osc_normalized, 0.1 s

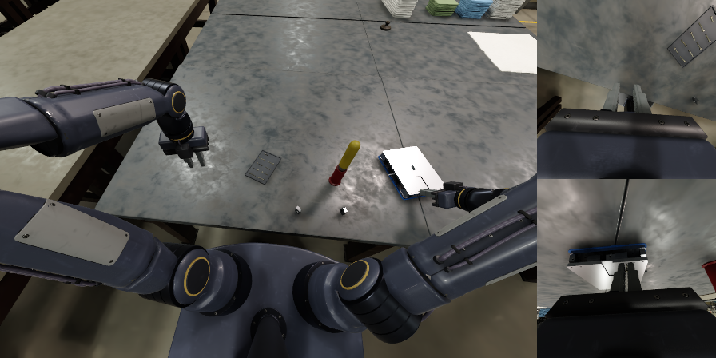R 418 -516 59, 56 20 -81, -31 95 2, 5. L 363 260 203, -1 0 -100, 26 -97 0, 24. Base. Camera 39 6 692, 51 6 -86, 11 -99 0

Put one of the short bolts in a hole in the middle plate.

[-0.001, 0.006, -0.009, 0.000, 0.000, 0.000, 1.00, 0.000, 0.000, 0.000, 0.000, 0.000, 0.000, 0.57, 0.000, 0.000, 0.000]
